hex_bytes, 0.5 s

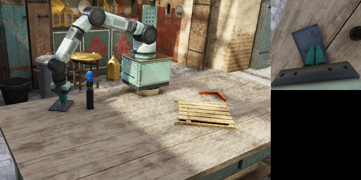R -369 613 1435, 6 97 26, 97 0 -22, 6. Camera 645, 2 35 94, 100 -4 0

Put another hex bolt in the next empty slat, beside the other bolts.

7E582E7F862E801EF6FFB
